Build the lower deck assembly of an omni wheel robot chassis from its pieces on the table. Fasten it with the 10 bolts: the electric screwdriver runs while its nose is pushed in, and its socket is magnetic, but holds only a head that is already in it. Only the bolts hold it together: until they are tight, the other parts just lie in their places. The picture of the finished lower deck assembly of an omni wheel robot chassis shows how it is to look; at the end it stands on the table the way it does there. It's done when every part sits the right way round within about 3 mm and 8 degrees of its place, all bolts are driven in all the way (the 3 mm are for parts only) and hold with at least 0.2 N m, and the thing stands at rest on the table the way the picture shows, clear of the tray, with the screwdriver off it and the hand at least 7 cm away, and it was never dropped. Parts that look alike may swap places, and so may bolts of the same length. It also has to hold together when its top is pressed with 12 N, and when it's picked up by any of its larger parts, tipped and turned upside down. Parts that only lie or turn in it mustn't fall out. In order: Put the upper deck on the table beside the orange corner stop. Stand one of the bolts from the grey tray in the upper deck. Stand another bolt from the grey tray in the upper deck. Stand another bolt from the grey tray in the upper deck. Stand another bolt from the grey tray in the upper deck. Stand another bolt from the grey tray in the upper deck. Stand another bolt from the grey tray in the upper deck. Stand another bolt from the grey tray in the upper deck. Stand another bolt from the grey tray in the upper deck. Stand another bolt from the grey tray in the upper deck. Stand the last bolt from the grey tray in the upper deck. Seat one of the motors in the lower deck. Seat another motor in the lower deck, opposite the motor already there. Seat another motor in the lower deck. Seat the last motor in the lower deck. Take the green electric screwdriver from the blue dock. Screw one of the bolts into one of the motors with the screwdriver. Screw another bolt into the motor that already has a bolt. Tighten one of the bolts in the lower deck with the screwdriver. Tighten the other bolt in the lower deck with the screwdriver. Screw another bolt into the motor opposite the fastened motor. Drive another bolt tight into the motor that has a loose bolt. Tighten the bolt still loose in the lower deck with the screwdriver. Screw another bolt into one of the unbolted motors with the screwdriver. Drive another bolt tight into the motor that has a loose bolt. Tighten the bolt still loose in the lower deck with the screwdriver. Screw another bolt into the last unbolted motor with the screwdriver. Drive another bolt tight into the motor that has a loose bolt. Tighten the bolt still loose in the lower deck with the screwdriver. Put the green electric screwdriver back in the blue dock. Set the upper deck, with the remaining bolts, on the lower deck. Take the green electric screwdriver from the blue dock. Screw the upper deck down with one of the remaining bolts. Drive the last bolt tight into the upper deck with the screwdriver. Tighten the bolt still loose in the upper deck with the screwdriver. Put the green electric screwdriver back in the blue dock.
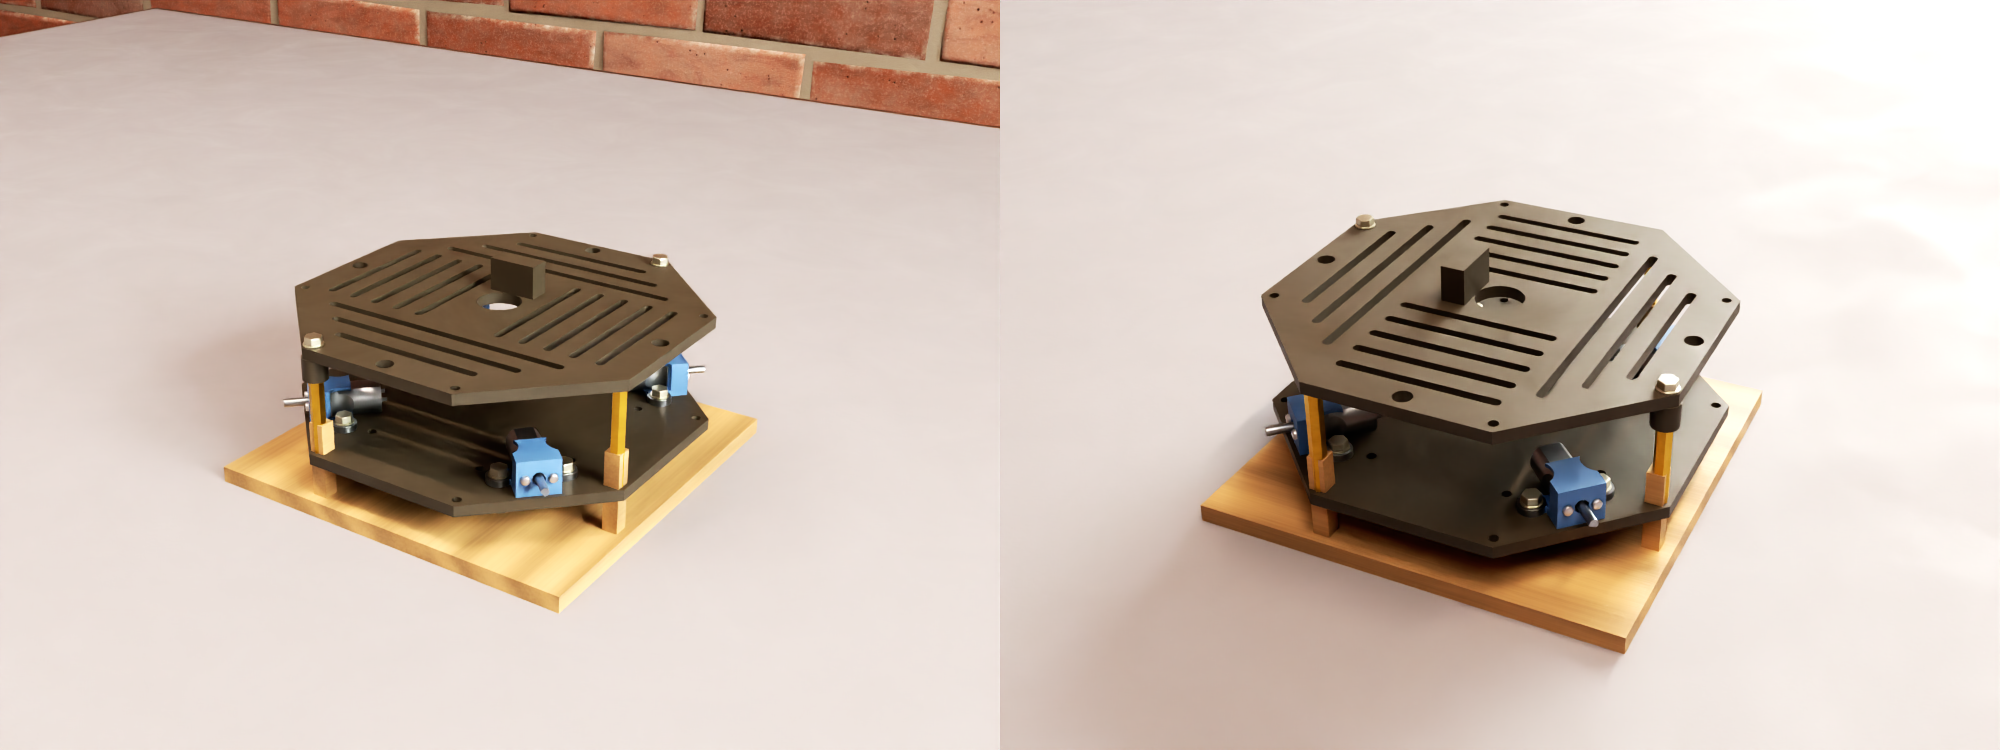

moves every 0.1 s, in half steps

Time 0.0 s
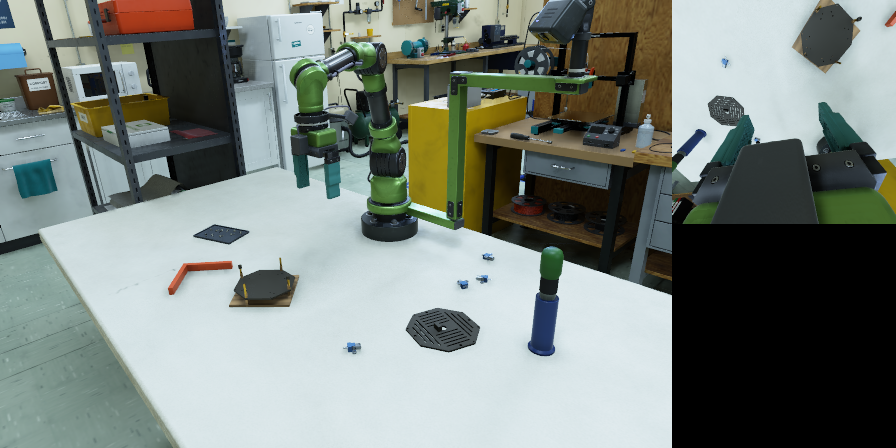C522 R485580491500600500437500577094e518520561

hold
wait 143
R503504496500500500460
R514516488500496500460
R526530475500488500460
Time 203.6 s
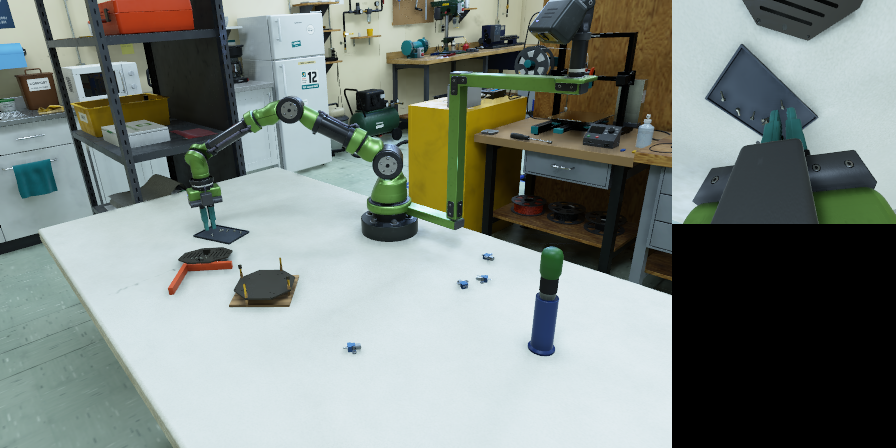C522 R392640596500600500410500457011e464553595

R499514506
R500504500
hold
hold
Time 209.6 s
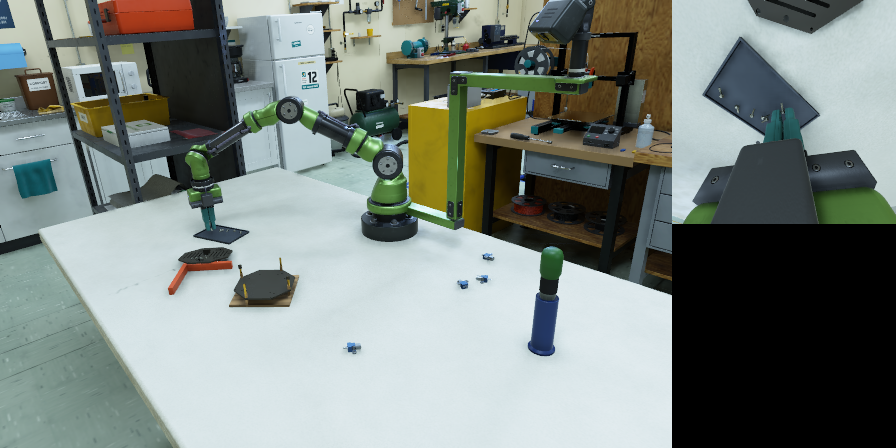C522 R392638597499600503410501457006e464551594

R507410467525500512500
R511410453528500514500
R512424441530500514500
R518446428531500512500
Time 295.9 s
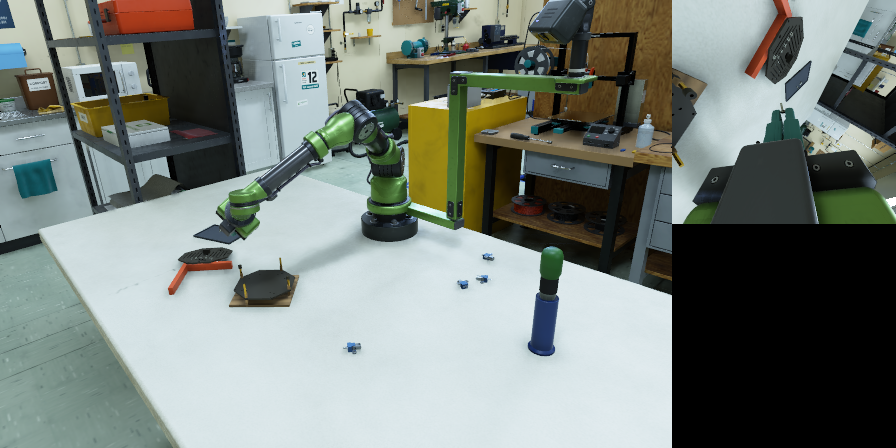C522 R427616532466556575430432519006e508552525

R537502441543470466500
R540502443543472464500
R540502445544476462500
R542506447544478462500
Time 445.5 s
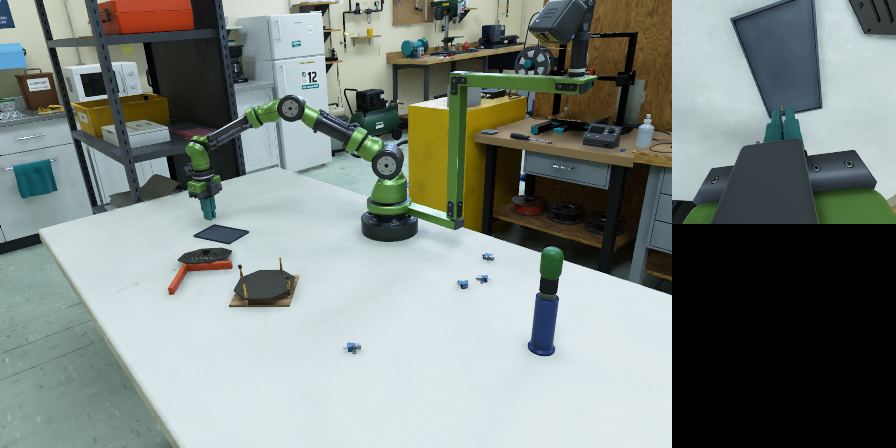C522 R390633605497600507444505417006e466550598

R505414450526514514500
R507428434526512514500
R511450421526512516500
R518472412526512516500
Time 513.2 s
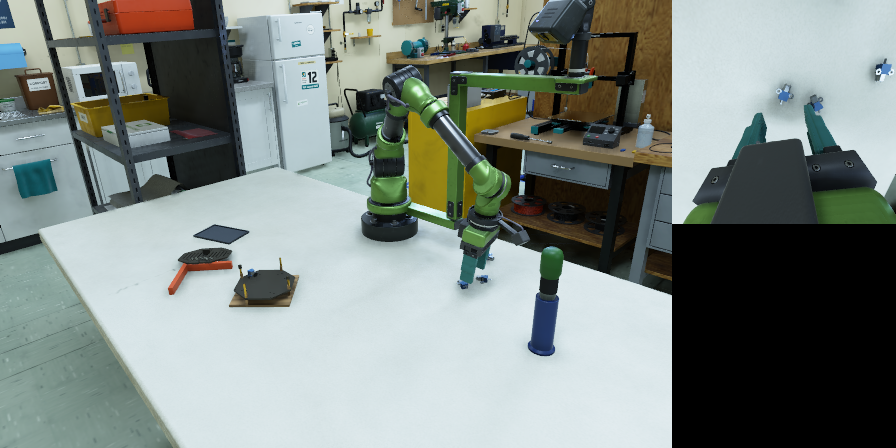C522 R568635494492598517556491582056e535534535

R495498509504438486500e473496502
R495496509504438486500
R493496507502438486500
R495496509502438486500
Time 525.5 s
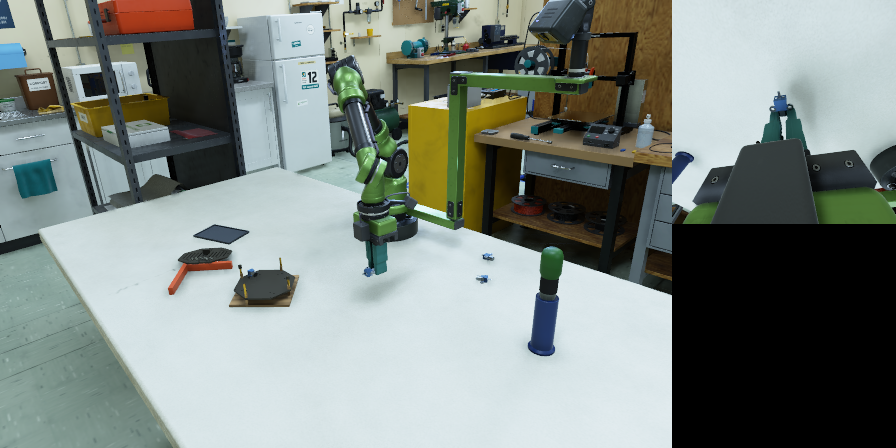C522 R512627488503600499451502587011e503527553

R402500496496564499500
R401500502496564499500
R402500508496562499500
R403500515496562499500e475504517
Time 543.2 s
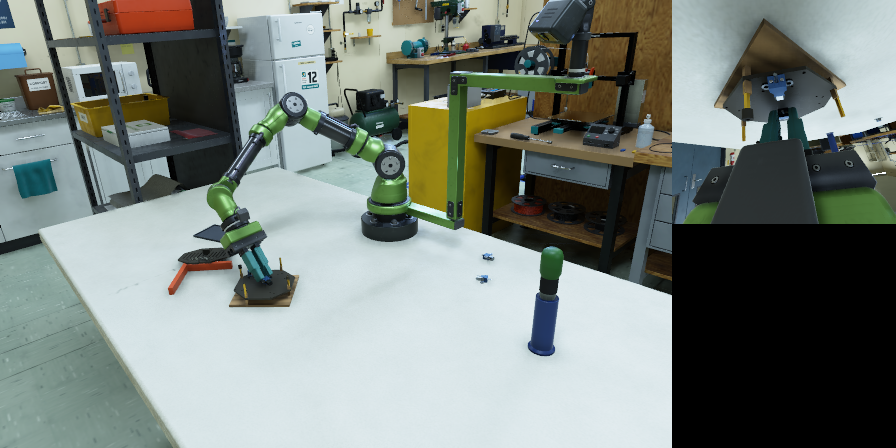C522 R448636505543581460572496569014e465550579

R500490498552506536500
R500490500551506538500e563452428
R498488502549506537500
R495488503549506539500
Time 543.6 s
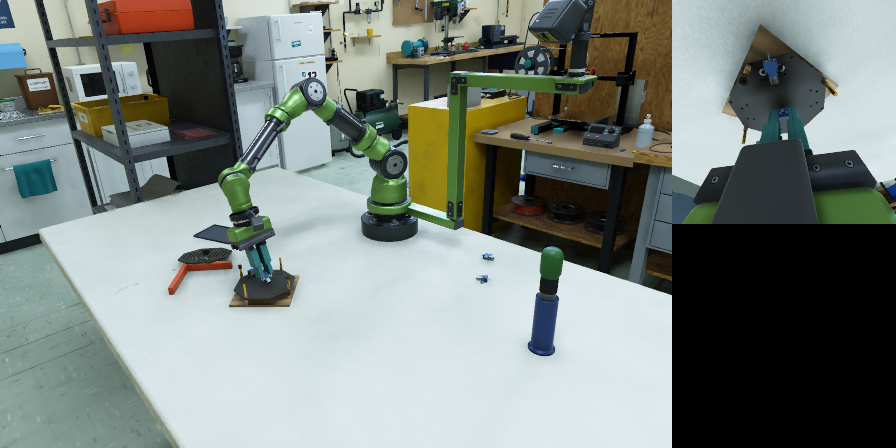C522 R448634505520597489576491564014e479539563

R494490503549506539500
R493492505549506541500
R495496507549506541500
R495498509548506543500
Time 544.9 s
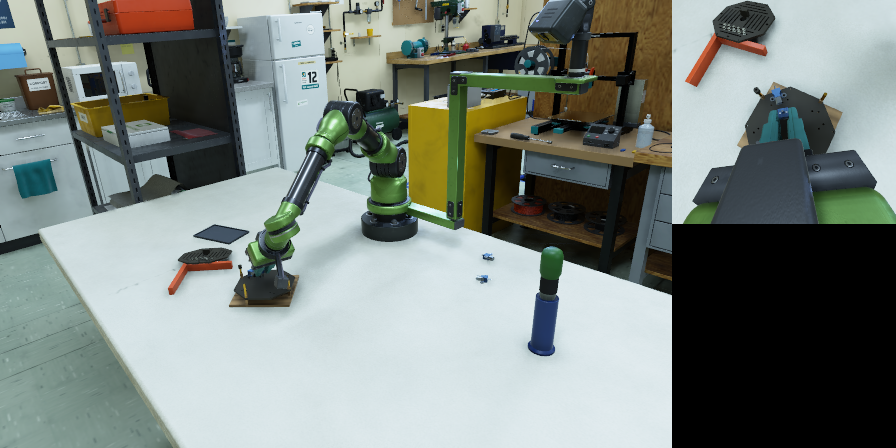C522 R446633508464572559585500552014e500549530

R500500500
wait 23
R500502500500500500506
R500506500e492502503
R500508502
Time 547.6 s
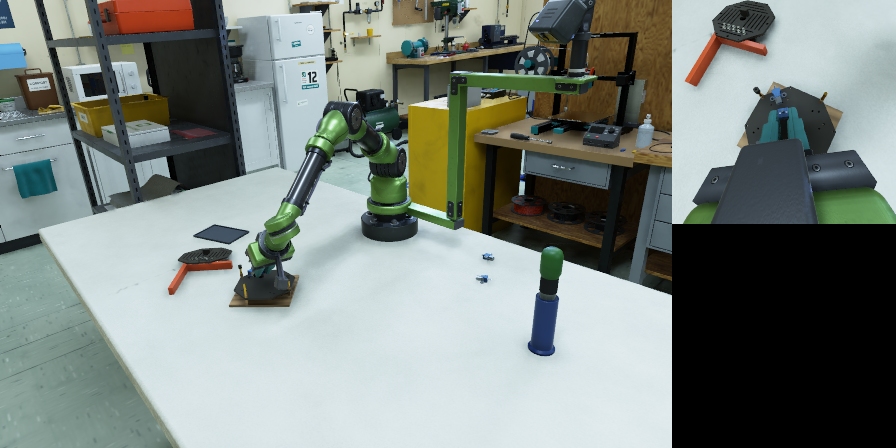C522 R446633508464572559585500552014e499549530

R498510502
R500510500500500498500
R500506500
R500504500
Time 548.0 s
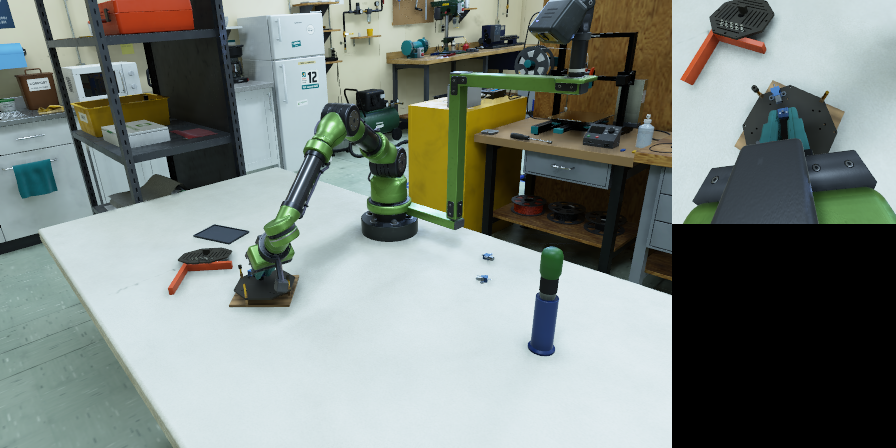C522 R445635509464572559585500552015e499550530

R502504498
R503506494
R505506493
R505506493
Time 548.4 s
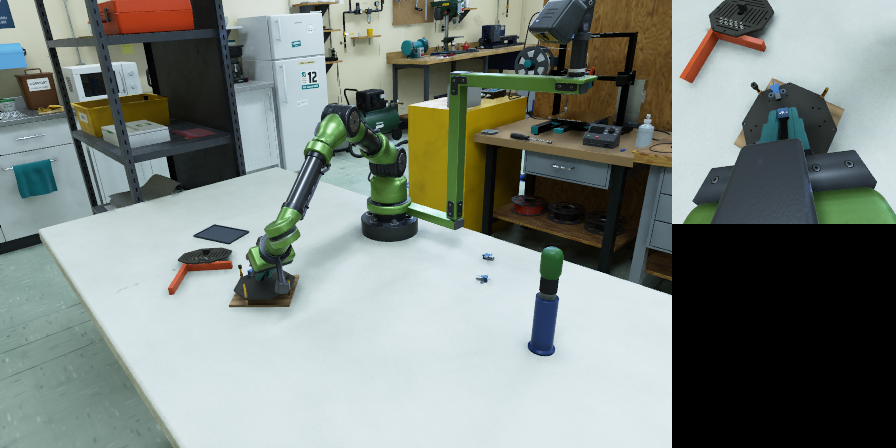C522 R446635507464572559585499552015e499551529

R505504493494500497500
R505504493491500495500
R503504494485500492500
R503502494483500490500
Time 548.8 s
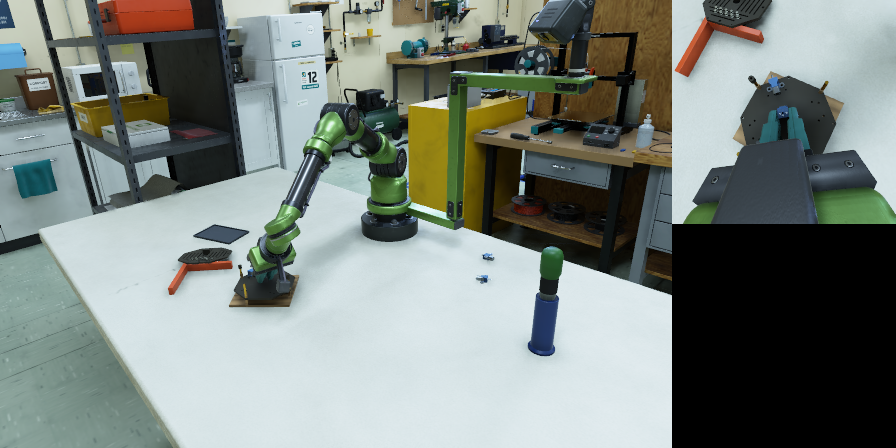C522 R447636506467577555585500552015e498549531

R505502495482500487500
R505504495482500487500
R503504494482500487500
R503506496482500487500
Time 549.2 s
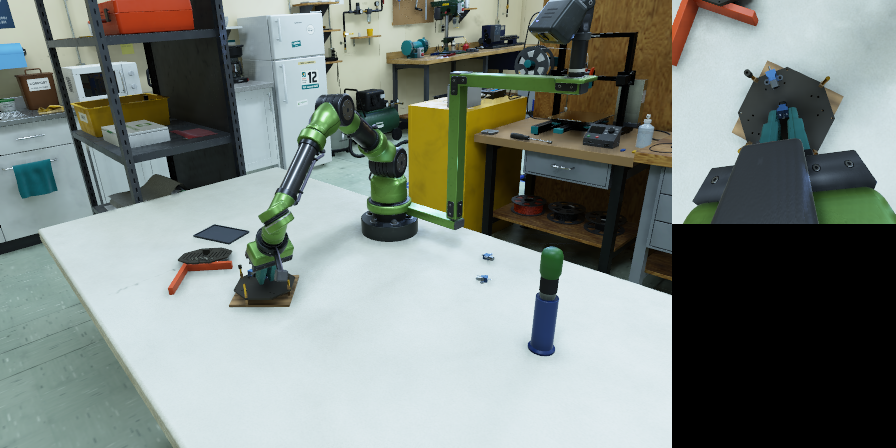C522 R448637505473585545585500552015e495545536

R503506496481500489500
R503506496481500489500
R503506494482500487500
R503506494482500487500
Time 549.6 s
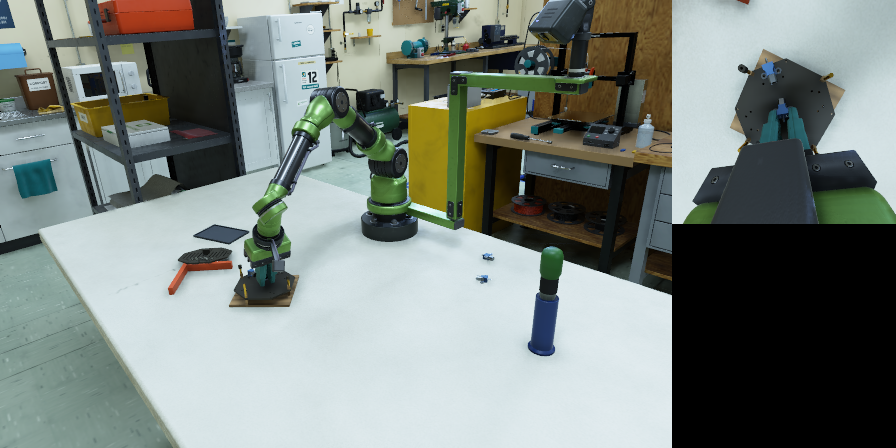C522 R448638504481593531585500552015e492541542

R503504496481500489500
R505504497481500489500
R502504498484502488500
R502504498484500488500
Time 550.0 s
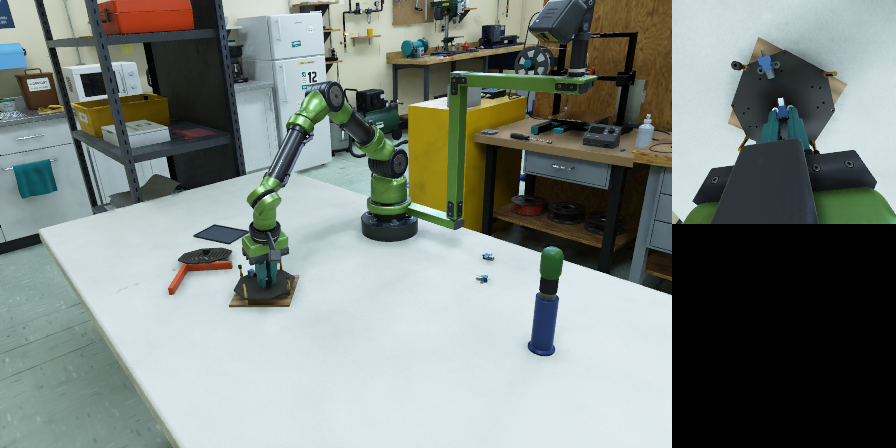C522 R449639503489598518585500552015e489539547

R502504498482500487500
R502502498481500489500
R500502498481500489500
R500502498483500490500
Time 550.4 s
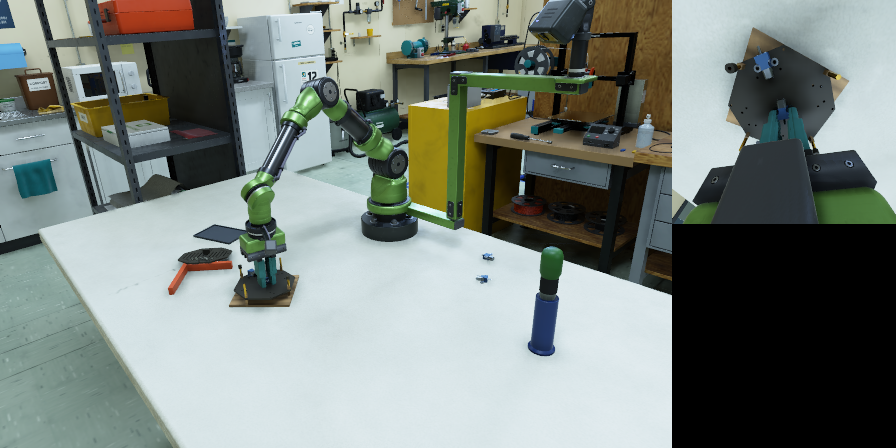C522 R449639503496600506585500552015e486537554

R500502500491500493500
R500502500
hold
hold
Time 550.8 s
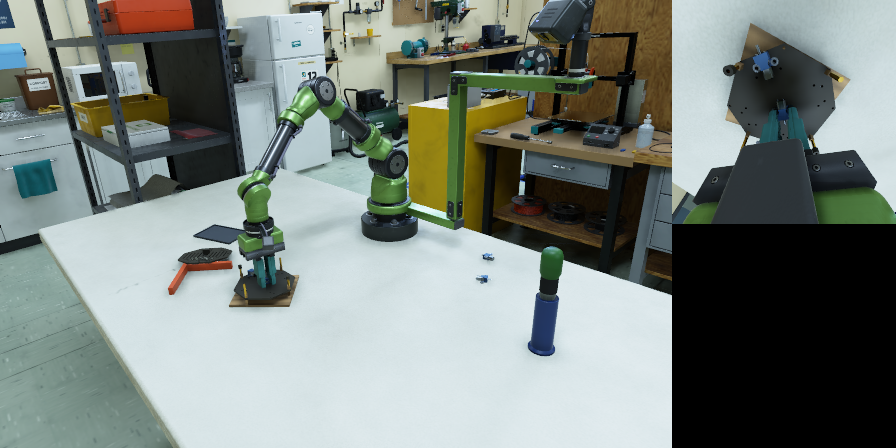C522 R449639502500600500585500552015e485537555

hold
R500502500500500500514
R500502500500500500508
hold
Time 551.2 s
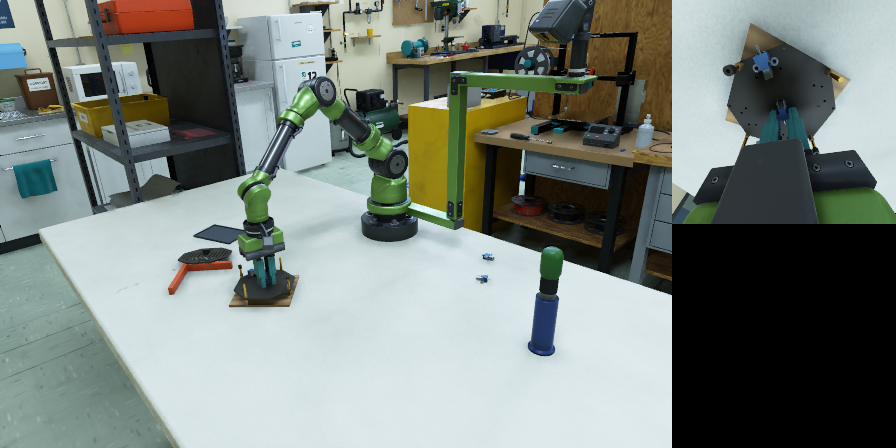C522 R449639502500600500585500552015e485538555

hold
hold
hold
hold
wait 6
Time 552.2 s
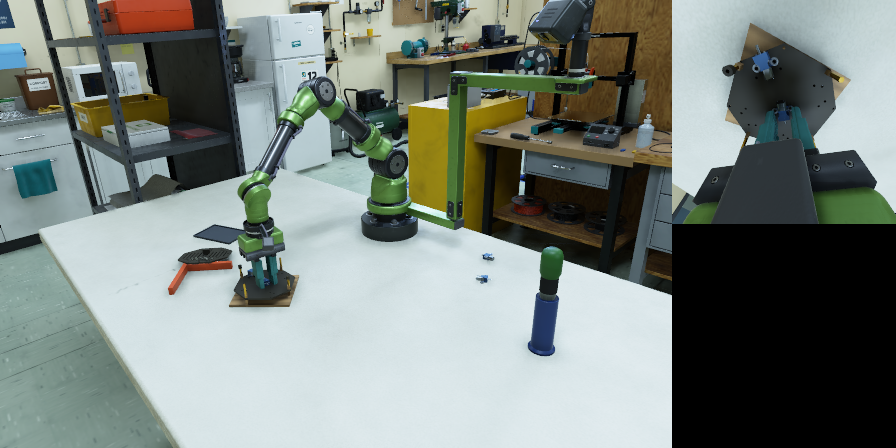C522 R449640502500600500585500552023e485538555

R498492502
R495478505
R490474515
R484480528
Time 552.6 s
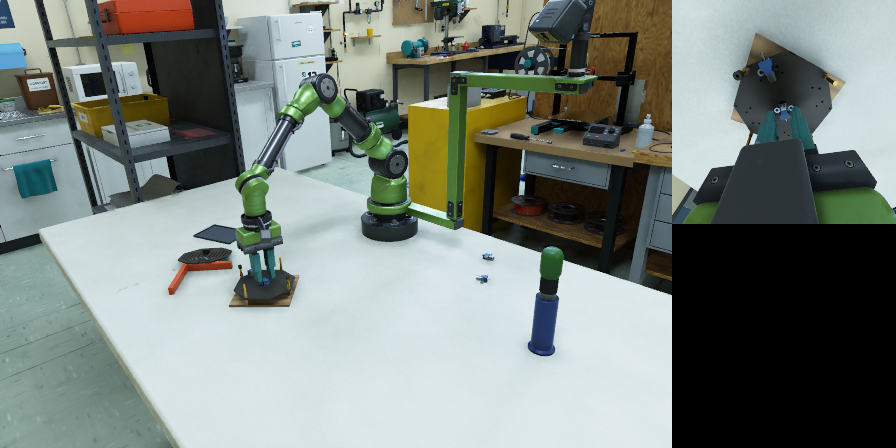C522 R448635505500600500585500552023e486536557

R483492532500500500497e494492525
R486504524
R490508511500500500507
R495504503
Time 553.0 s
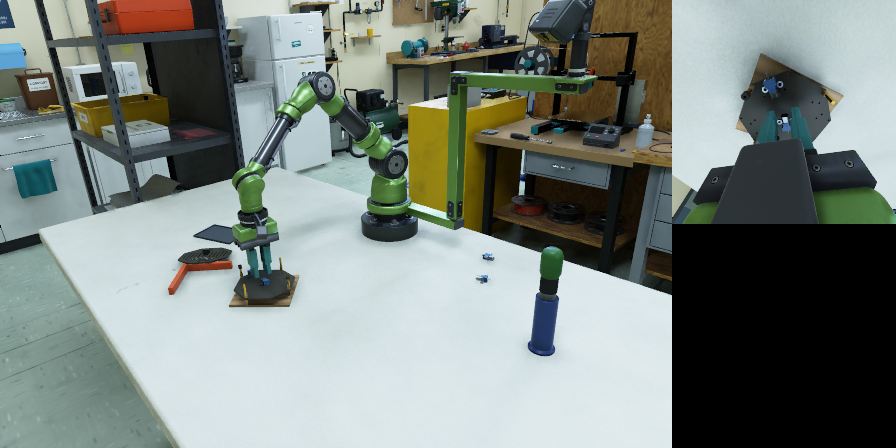C522 R445636509500600500585500552020e484535560

hold
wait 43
R500502500
R500512500
R500524502500498500500
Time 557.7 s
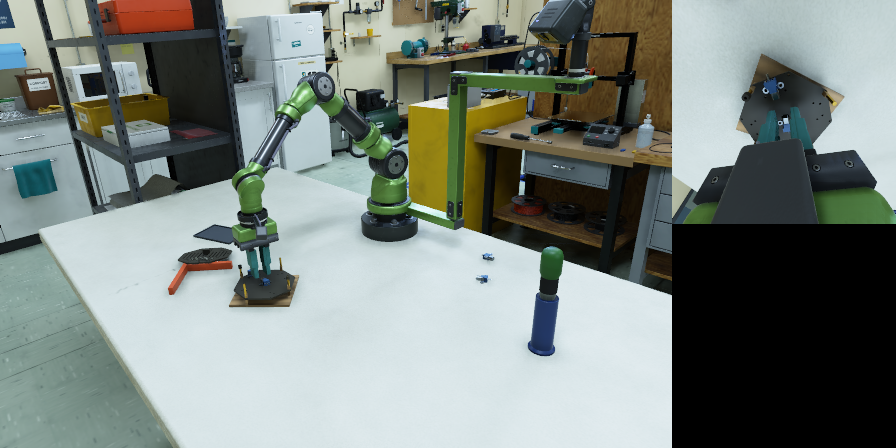C522 R445636509500600500585500552020e484536560

R500524502
hold
hold
hold
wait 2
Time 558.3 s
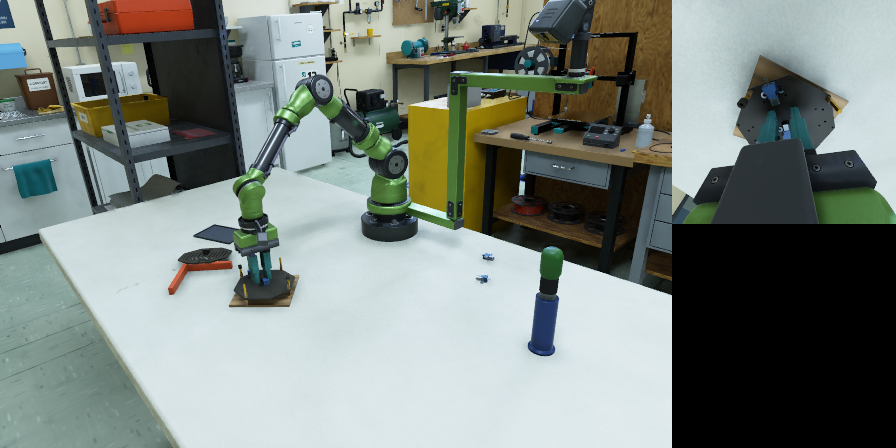C522 R445640509500600500585500553020e483537560

hold
hold
hold
R500500500500500500480
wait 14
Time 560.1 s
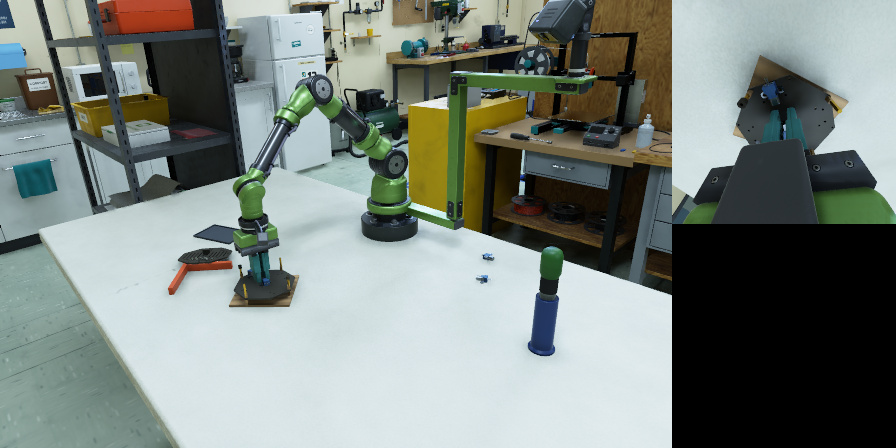C522 R445640509500600500585500553011e483537560

R503496496500498500500
R507482491500494500500
R515474480500488500500
R527482463500484500500
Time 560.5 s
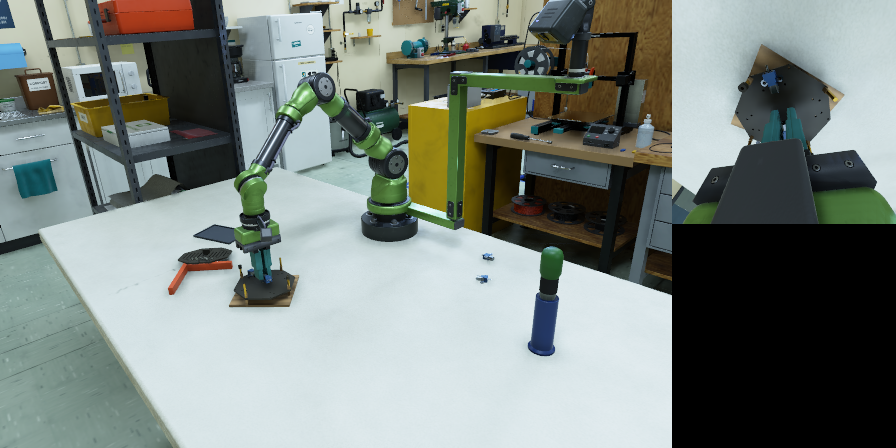C522 R447636506500600500581500558011e484536559

R535496454500484500500
R532506462500488500500
R522510475500492500500
R510506487
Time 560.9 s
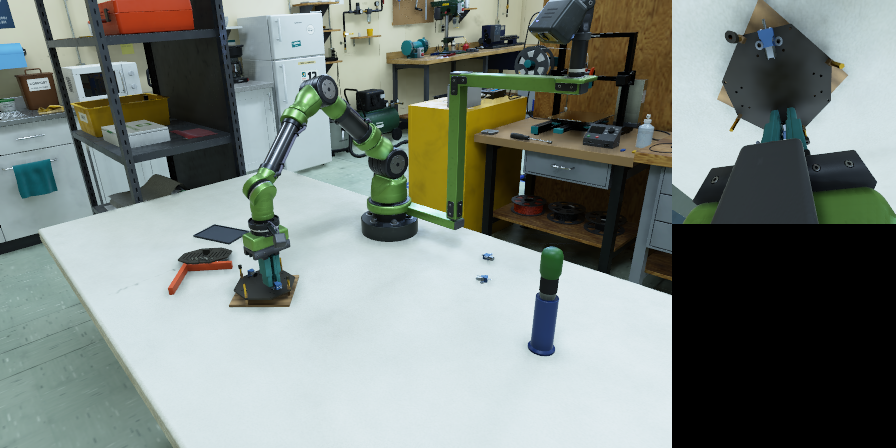C522 R453637499500600500576500564011e486537555

R503502496
hold
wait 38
R500504500
R500512498
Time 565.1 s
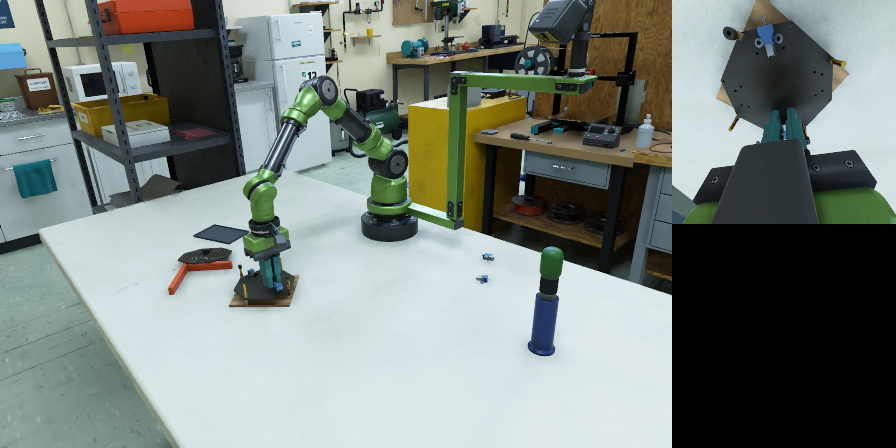C522 R453638499500600500576500565011e486537555

R500516498e504504488
R500510500
hold
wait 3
R500500500500500500515
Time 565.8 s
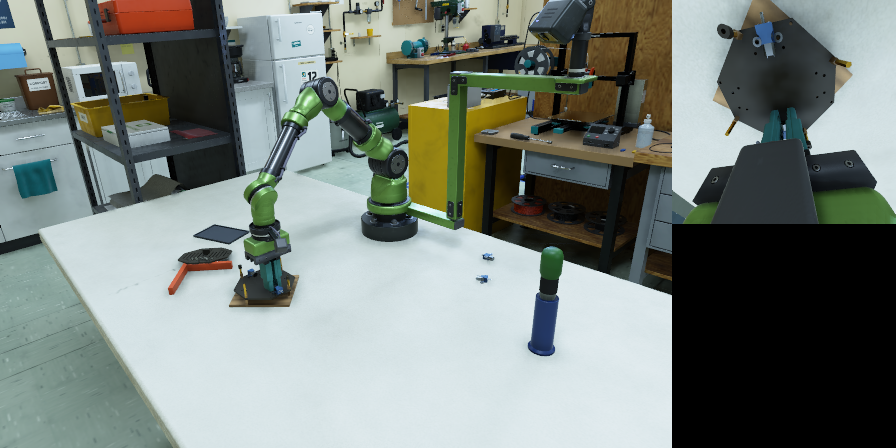C522 R453640499500600500576500565011e486538553

R500500500500500500509
hold
hold
hold
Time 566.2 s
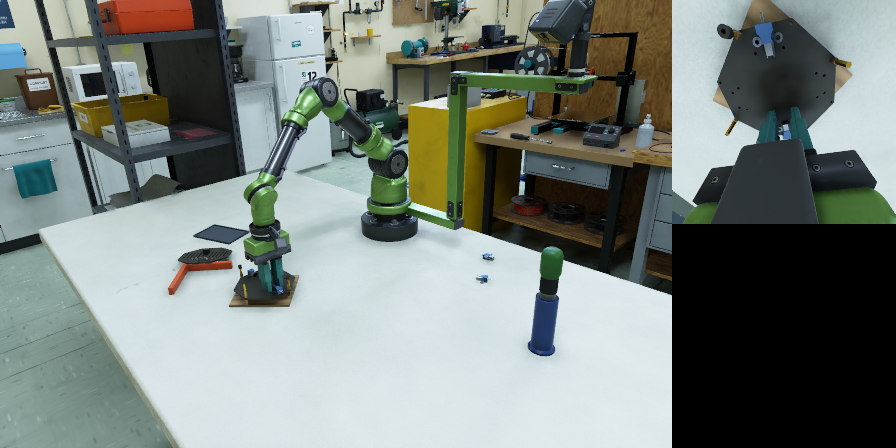C522 R453640499500600500576500565020e486538553

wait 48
R500498500
R500478500
R502454498
R513430492500496500500
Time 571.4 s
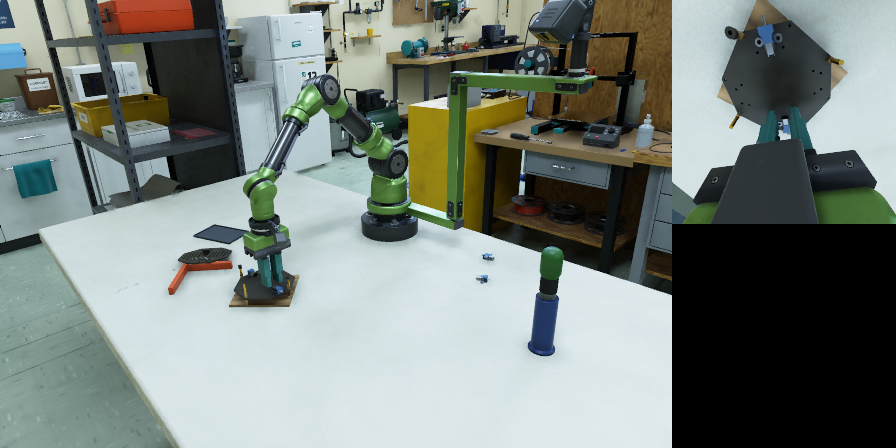C522 R453637499500600500576500565020e488536554

R529418484500492500500
R552424475500490500500
R573442470500490500500
R587466468500490500500
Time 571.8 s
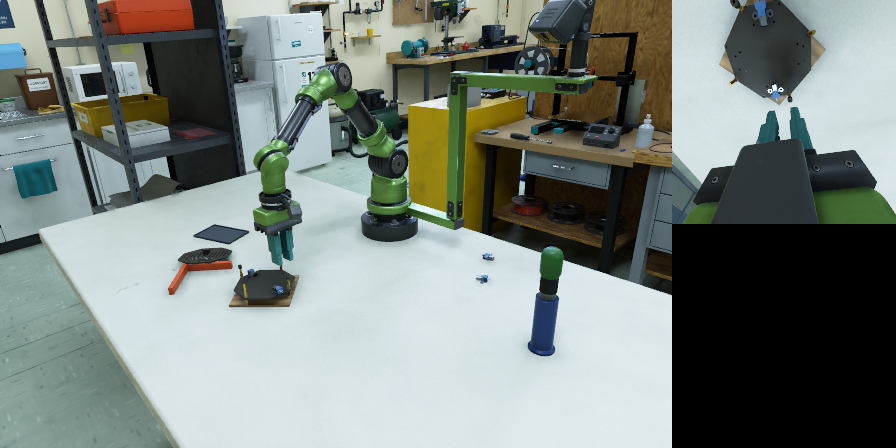C522 R462621494500600500573500569020e496529556

R593484469502490500500
R599494470500490500500
R603500472500490498500
R604500478500490498500
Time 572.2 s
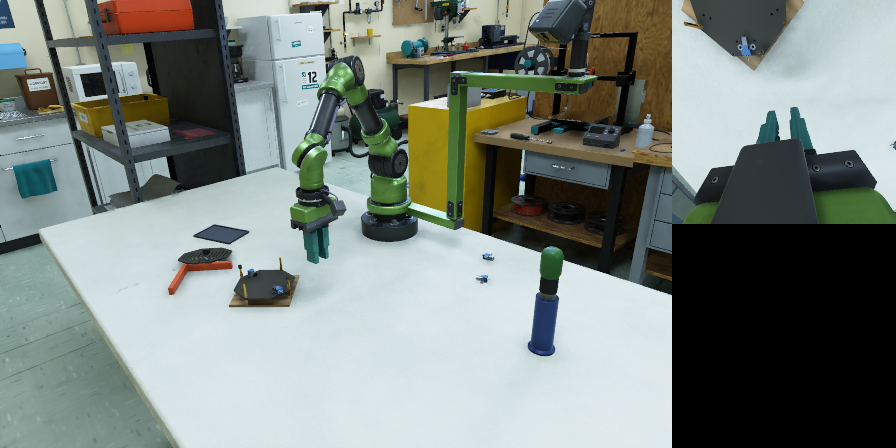C522 R485617487500600500566500575020e504526554

R605498486500490500500e529490498
R604498494500490500500
R603498498500490500500
R603500502500488500500
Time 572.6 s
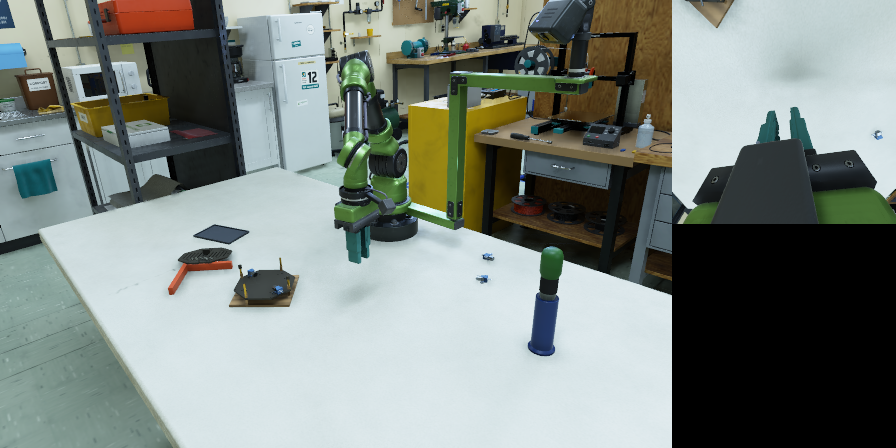C522 R508617484500600500561500580020e511524554

R602500508500490500500
R601502514500490498500
R601502516500490498500
R600502522500490500500
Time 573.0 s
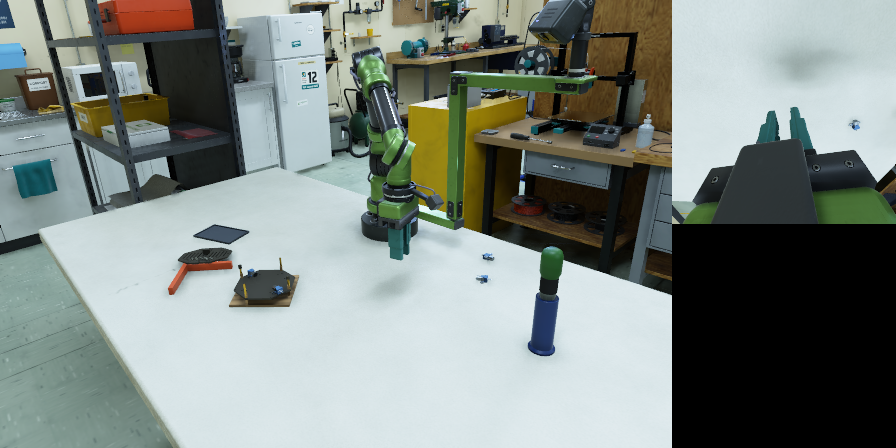C522 R529617487500600500554500584020e518523554

R599502528500490500500
R596502534500490500500
R595500540500490498500
R595500546500490498500
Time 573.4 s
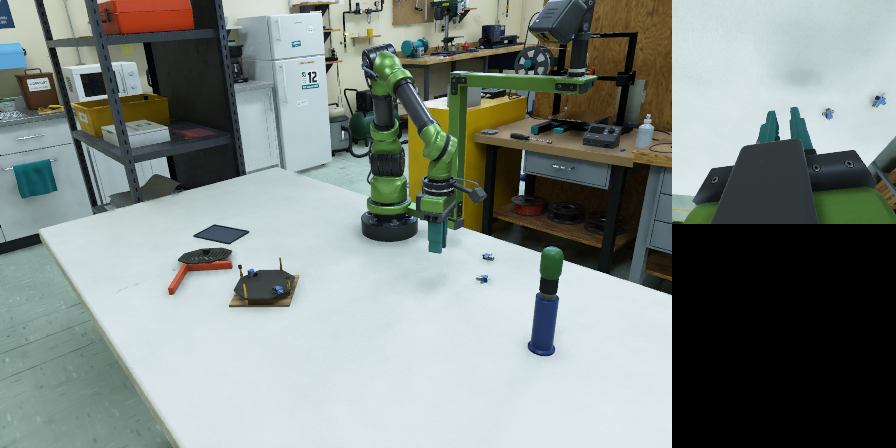C522 R551618494500600500548500588020e525521556

R590502549500490500500e521494509
R582518550500490500500
R572536547500490500500
R551552538
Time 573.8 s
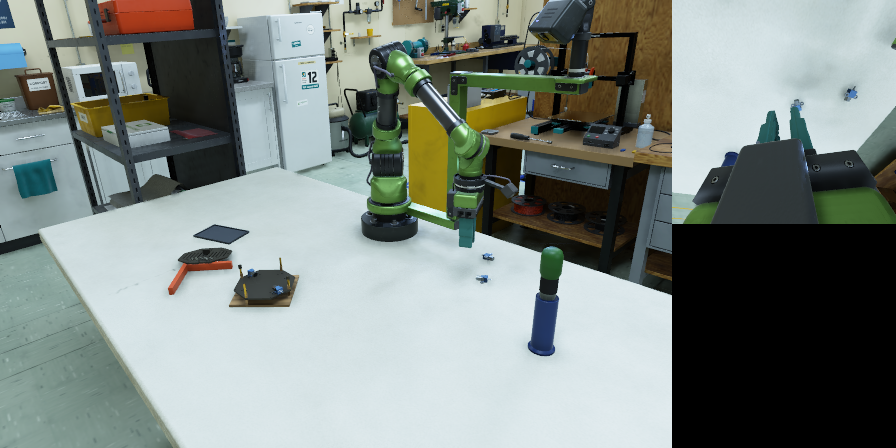C522 R569622504499600500541500591020e530521555

R529562522500498498500
R511560508
R504548503
R502526500
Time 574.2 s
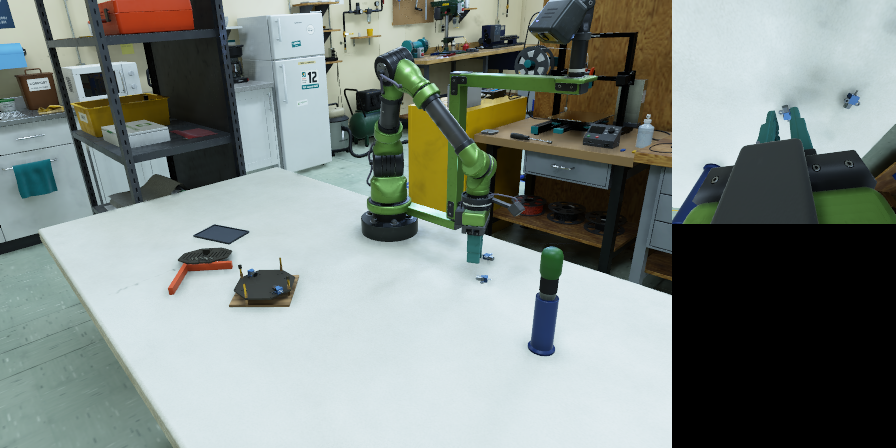C522 R573634507500600500540500592020e532525548

R500508500
hold
hold
hold
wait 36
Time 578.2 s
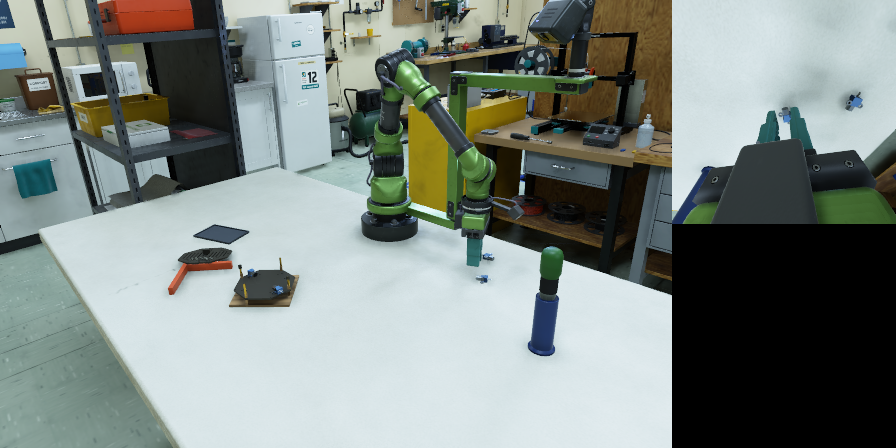C522 R573635507500600500540500592020e532525548

R500508498500498500500
R500524498500496500500
R502534498500496500500
R502536500500496500500
